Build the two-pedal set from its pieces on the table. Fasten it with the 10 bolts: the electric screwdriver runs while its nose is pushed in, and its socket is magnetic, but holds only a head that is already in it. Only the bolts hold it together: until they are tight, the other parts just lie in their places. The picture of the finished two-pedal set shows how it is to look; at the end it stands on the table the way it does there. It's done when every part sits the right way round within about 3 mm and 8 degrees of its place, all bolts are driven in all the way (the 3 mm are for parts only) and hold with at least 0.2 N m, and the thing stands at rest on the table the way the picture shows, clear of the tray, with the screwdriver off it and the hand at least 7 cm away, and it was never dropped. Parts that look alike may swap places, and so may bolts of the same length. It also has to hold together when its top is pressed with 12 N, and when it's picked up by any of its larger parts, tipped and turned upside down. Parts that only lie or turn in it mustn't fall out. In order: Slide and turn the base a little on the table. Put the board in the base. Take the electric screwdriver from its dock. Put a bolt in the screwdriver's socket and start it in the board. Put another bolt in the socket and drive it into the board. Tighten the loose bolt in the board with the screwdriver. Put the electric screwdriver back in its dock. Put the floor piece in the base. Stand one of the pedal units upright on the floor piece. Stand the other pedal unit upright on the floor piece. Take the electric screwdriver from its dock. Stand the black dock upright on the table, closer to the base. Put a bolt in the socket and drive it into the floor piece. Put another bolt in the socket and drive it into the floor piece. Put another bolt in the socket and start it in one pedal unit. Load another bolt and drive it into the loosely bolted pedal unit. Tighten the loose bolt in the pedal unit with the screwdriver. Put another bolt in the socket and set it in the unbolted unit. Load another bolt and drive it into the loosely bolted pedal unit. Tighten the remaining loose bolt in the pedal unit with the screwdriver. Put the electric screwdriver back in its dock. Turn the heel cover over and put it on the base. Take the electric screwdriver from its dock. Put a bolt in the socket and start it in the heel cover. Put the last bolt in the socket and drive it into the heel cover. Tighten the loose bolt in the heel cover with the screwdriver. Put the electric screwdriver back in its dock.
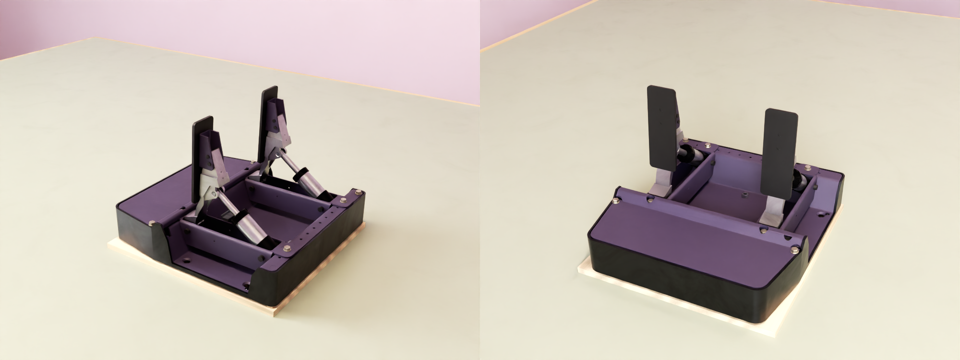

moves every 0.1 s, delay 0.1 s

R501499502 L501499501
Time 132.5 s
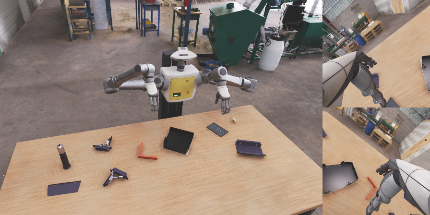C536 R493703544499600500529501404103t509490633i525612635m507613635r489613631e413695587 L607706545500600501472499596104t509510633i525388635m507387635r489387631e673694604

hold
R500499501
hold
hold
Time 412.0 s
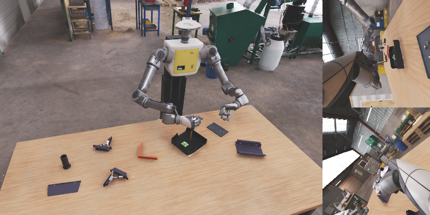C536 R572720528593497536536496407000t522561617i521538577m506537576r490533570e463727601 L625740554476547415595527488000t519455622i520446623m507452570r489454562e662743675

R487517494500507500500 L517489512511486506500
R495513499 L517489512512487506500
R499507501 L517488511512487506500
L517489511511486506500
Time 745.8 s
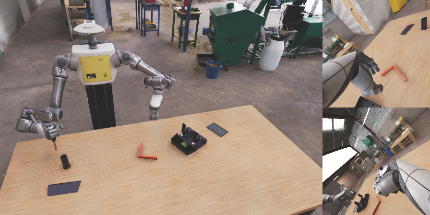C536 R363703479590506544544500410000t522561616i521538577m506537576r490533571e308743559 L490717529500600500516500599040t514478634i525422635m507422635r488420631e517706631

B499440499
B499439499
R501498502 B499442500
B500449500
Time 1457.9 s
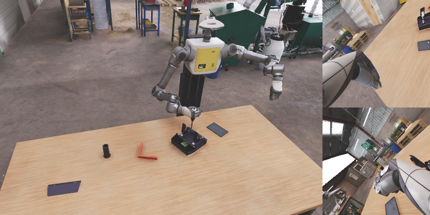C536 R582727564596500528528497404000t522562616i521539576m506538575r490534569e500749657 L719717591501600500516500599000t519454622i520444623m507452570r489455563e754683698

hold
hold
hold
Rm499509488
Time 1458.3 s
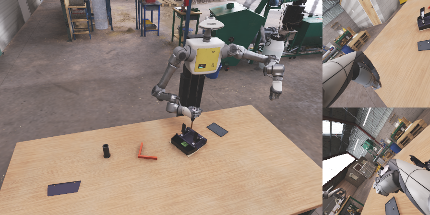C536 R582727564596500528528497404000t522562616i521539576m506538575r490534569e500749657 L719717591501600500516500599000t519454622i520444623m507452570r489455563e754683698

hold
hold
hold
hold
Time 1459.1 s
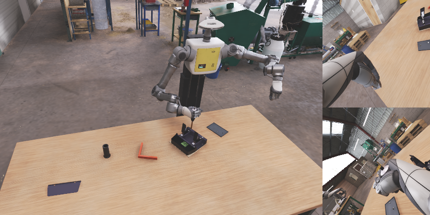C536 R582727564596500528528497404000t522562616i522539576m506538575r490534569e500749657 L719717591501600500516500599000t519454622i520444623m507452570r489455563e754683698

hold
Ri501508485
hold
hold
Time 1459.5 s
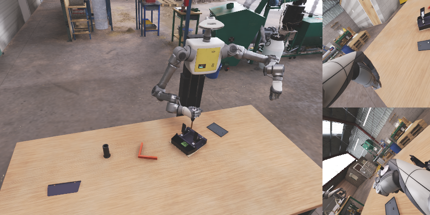C536 R582727564596500528528497404000t522562616i522539576m506537575r490534569e500749657 L719717591501600500516500599000t519454622i520444623m507452570r489455563e754683698

hold
Rm501509488
hold
hold
Rm500509488
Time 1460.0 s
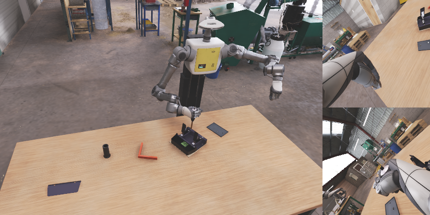C536 R582727564596500528528497404000t522562616i522539576m506537575r490534569e500749657 L719717591501600500516500599000t519454622i520444623m507452570r489455563e754683698

hold
Rr499511491
R500500501
hold
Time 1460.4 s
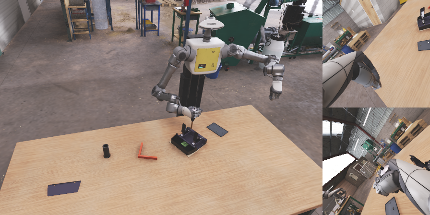C536 R582727564596500528528497404000t522562616i522539576m506537575r490534569e500749657 L719717591501600500516500599000t519454622i520444623m507452570r489455563e754683698

R500500501i500508485
R500500501
hold
hold
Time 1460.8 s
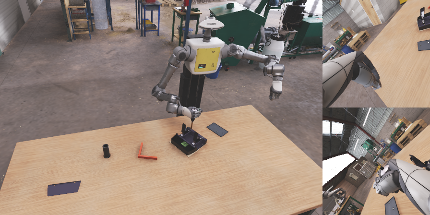C536 R582728564596500528528497404000t522562616i521539576m506538575r490534569e501749657 L719717591501600500516500599000t519454622i520444623m507452570r489455563e754683698

hold
Ri501508485
hold
hold
Rm499509489
hold
hold
hold
hold
Rm500509488
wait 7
Rm501509488r500510490
hold
hold
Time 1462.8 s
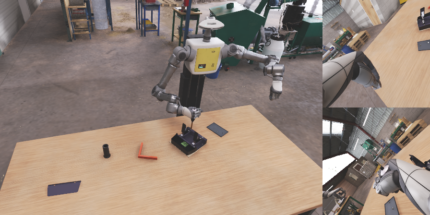C536 R582728564596500528528497404000t522562616i521539576m506538575r490534569e501749657 L719717591501600500516500599000t519454622i520444623m507452570r489455563e754683698

hold
Rm500509488
R500500501
R500501502
R500503502
R500504501
R500504501
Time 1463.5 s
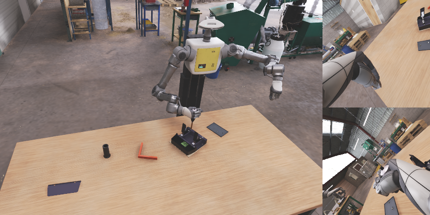C536 R582729564596501528528496404000t522562616i521539576m506538575r491534569e501749657 L719717591501600500516500599000t519454622i520444623m507452570r489455563e754683698

hold
Rr499511491
Rm499509488
hold
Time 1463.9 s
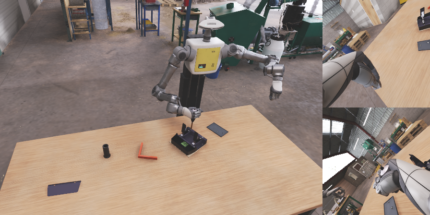C536 R583729564596501528528496404000t522562616i521539576m506538575r491534569e501749657 L719717591501600500516500599000t519454622i520444623m507452570r489455563e754683697

hold
R499502500
hold
R499502501r498510490
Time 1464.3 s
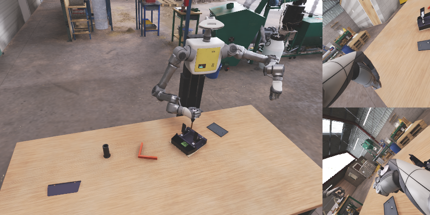C536 R583729564596501528528497404000t522562616i521539576m506538575r490534569e501749657 L719717591501600500516500599000t519454622i520444623m507452570r489455563e754683697

hold
R499502501
hold
Rm500509488
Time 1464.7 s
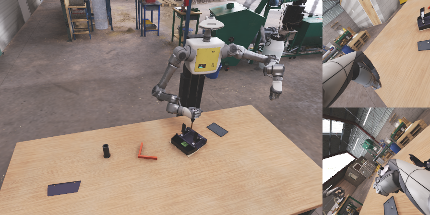C536 R583729564596501528528497404000t522562616i521539576m506538575r490534569e501749657 L719717591501600500516500599000t519454622i520444623m507452570r489455563e754683697

hold
R499502501
Rr499511490
hold
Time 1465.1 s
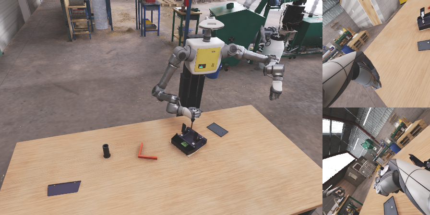C536 R583729564596501528528496404000t522562616i521539576m506538575r490534569e501749657 L719717591501600500516500599000t519454622i520444623m507452570r489455563e754683697

hold
R499502500
Rr500511490
hold
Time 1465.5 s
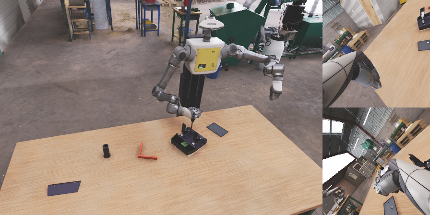C536 R582730564596501528528497404000t522562616i521539576m506538575r490534569e501749657 L719717591501600500516500599000t519454622i520444623m507452570r489455563e754683697

hold
hold
R499502501
hold
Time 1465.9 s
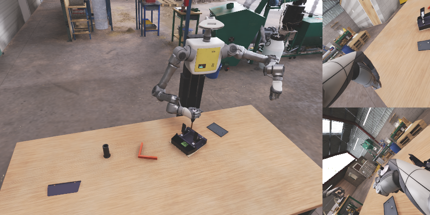C536 R582730564596501528528497404000t522562616i521539576m506538575r491534569e501749657 L719717591501600500516500599000t519454622i520444623m507452570r489455563e754683697

hold
R499502501
Rr499510490
hold
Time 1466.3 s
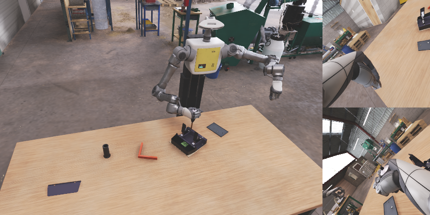C536 R582730564596501528528497404000t522562616i521539576m506538575r491534569e501749657 L719717591501600500516500599000t519454622i520444623m507452570r489455563e754683697

hold
hold
R499502501m500509488
hold
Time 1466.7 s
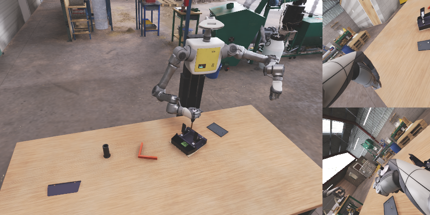C536 R582730564596501528528496404000t522562616i521539576m506537575r490534568e501749657 L719717591501600500516500599000t519454622i520444623m507452570r489455563e754683697

hold
hold
Rr498511491
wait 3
R499500501
R498498501r499511491
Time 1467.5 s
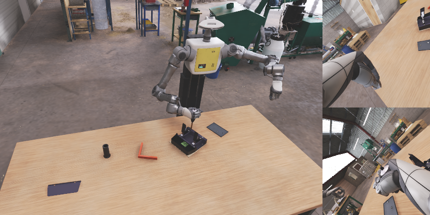C536 R582730564596501528528496404000t522562616i521539576m506537575r490534569e501749657 L719717591501600500516500599000t519454622i520444623m507452570r489455563e754683697

R498496501501499498500m500509488
R498496502501496498500
R498495503501495499500
R499494503
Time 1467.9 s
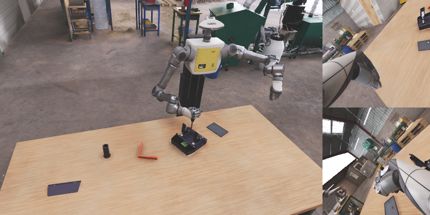C536 R582729565595500530530497405000t522562616i521539576m506537575r490534569e501749656 L719717591501600500516500599000t519454622i520444623m507452570r489455563e754683697

R500492502500501500500
R500491500500505500500
R500489499500505500500
R500487500r500510491
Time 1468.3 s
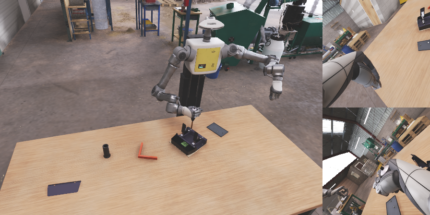C536 R582726565596499529529497404000t522562616i521539576m506537575r490534569e500748657 L719717591501600500516500599000t519454622i520444623m507452570r489455563e754683698

R499489500
hold
R499497501499500501500
Rm500509489
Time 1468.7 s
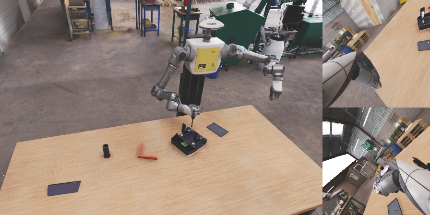C536 R582723564596499528528497404000t522562616i521539576m506537575r490534569e499747656 L719717591501600500516500599000t519454622i520444623m507452570r489455563e754683698

hold
R500499501
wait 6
Rm500509488
hold
hold
Rr499510490
hold
hold
hold
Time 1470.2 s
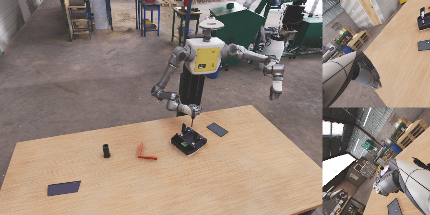C536 R582723564596499528528497404000t522562616i521539576m506538575r490534569e499747656 L719717591501600500516500599000t519454622i520444623m507452570r489455563e754683698

hold
hold
hold
hold
Ri501508486
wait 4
R499497501
R499493502
R499485502
R499474500
R499464499499501501500
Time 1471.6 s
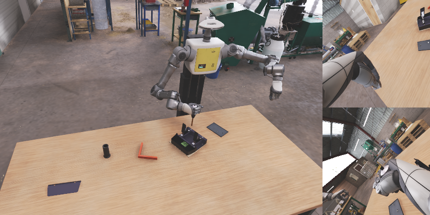C536 R582719564596499528528497404000t522562616i521539576m506538575r490534569e498747655 L719717591501600500516500599000t519454622i520444623m507452570r489455563e754683698

R498455498
R496449498e492486479
R495448497500501500500
R493451496500502500500
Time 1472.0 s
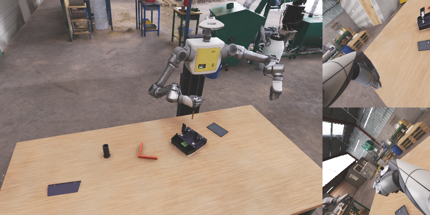C536 R581697563596500527527497404000t522562616i521539576m506538575r490534569e493740647 L719717591501600500516500599000t519454622i520444623m507452570r489455563e754683698

R490459491500503500500
R484469484499504500500
R478481476499506500500
R473491470500507500500
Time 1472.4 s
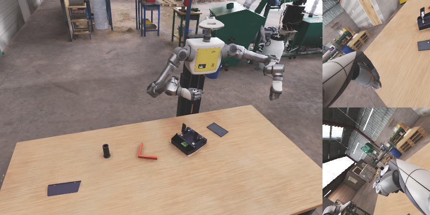C536 R574684556598500521521496402000t522562616i521539576m506538575r490534569e489734640 L719717591501600500516500599000t519454622i520444623m507452570r489455563e754683698

R470500469500508501500
R472509472499507501500i501508485
R479521478499506501500r499510491
R486532485500504500500
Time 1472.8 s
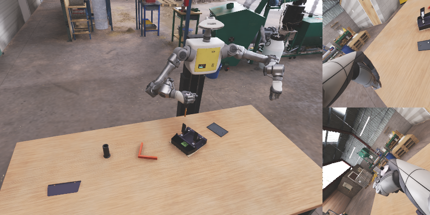C536 R564687545599500513512496401000t522562616i521539576m506538575r490534569e488732639 L719717591501600500516500599000t519454622i520444623m507452570r489455563e754683698

R493542491500503500500
R497547496500502501500
R498549499
R498545500
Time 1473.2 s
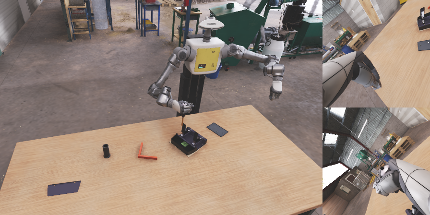C536 R561708541600499509509496400000t522562616i521539576m506538575r490534569e493739644 L719717591501600500516500599000t519454622i520444623m507452570r489455563e754683698

R498539500500501501500
R498530500
R499519501
R500509501
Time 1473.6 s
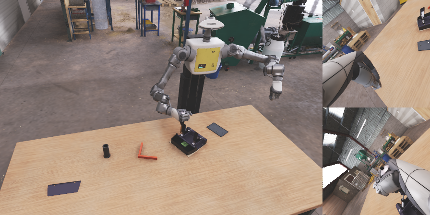C536 R560721540600499508508497400000t522562616i521539576m506538575r490534569e497743647 L719717591501600500516500599000t519454622i520444623m507452570r489455563e754683698

R500503501
hold
hold
R499498501
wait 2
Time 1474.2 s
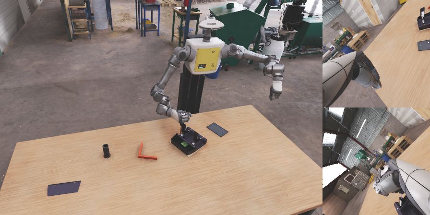C536 R560722540600500508508497400000t522562616i521539576m506538575r490534569e498744648 L719717591501600500516500599000t519454622i520444623m507452570r489455563e754683698

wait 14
Rm500508487
hold
hold
R500503502
R499508502
R499510501m500509488
R499507500
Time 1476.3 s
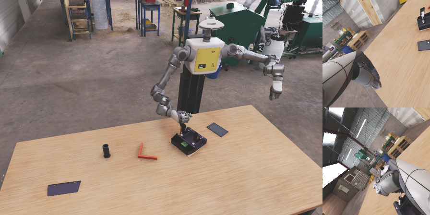C536 R560724541600500508508497400000t522562616i521539576m506537575r490534569e498744648 L719717591501600500516500599000t519454622i520444623m507452570r489455563e754683698

R499504501
hold
hold
Rr499510490
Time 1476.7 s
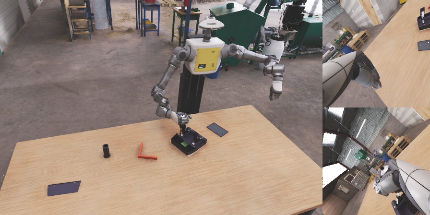C536 R560727541600500508508497400000t522562616i521539576m506538575r490534569e499745649 L719717591501600500516500599000t519454622i520444623m507452570r489455563e754683698

hold
hold
hold
R500498501
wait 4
Ri500508485
hold
hold
Rm500509489r500511491
hold
Ri501508485
hold
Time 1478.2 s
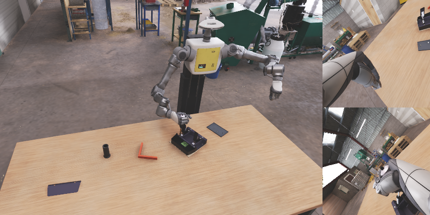C536 R560727540600500508508497400000t522562616i521539576m506538575r490534569e499745648 L719717591501600500516500599000t519454622i520444623m507452570r489455563e754683698

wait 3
Rr499510490
hold
R500499501
R501499501
Rm500509488
R501498501
hold
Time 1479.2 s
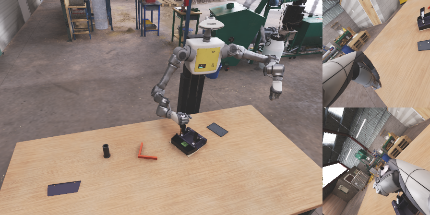C536 R560727540600500508508497400000t522562616i521539576m506538575r490534569e499745648 L719717591501600500516500599000t519454622i520444623m507452570r489455563e754683698

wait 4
R499499501
R499500501
R500501501
R500501501r499510491
R500500501
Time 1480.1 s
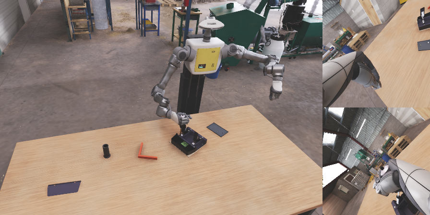C536 R560727540600500508508497400000t522562616i521539576m506538575r490534569e500745648 L719717591501600500516500599000t519454622i520444623m507452570r489455563e754683698

hold
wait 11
Rr499510490
hold
hold
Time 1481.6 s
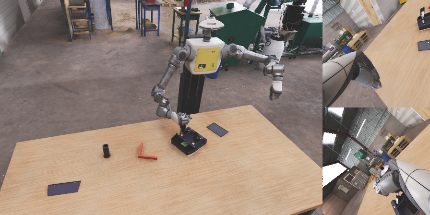C536 R560728540600500508508497400000t522562616i521539576m506538575r490534569e500745648 L719717591501600500516500599000t519454622i520444623m507452570r489455563e754683698

hold
hold
Ri501508485
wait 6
R499498501
R499497500
hold
hold
